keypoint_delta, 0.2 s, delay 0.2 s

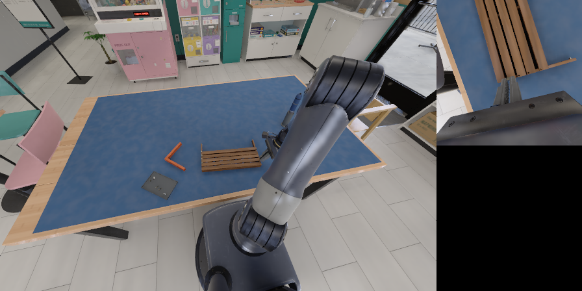R 229 643 400, -39 92 -4, -9 0 100, 6. Base. Camera 687, 0 80 60, 100 0 0

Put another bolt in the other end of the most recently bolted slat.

R511508501481490502481490493 B500500500
